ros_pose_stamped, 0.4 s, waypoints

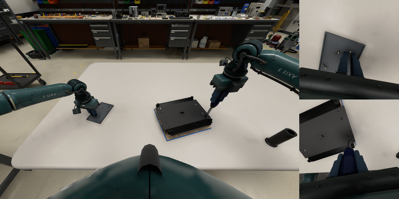R 450 -304 952, 0 0 -100, 17 -99 0, 29. L 497 335 775, 0 0 -100, 20 98 0, 9. Base. Head 0 45. Camera 110 1 1288, 71 0 -71, 0 -100 0
right_pose: {position: {x: 0.4500, y: -0.3043, z: 0.9519}, orientation: {x: 0.996, y: 0.084, z: 0.000, w: 0.002}}
right_gripper: {position: 0.0288}
left_pose: {position: {x: 0.4966, y: 0.3349, z: 0.7753}, orientation: {x: 0.103, y: 0.995, z: -0.001, w: 0.000}}
left_gripper: {position: 0.0091}
base: {forward: 0.0000, left: 0.0000, turn_left: 0.000}
head: {pan: 0.000, tilt: 0.786}

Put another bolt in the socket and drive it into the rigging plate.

right_pose: {position: {x: 0.4498, y: -0.3046, z: 0.9449}, orientation: {x: 0.996, y: 0.084, z: -0.002, w: 0.001}}
right_gripper: {position: 0.0002}
left_pose: {position: {x: 0.4966, y: 0.3349, z: 0.7743}, orientation: {x: 0.103, y: 0.995, z: -0.001, w: 0.000}}
left_gripper: {position: 0.0061}
base: {forward: 0.0000, left: -0.0001, turn_left: 0.000}
head: {pan: 0.002, tilt: 0.786}
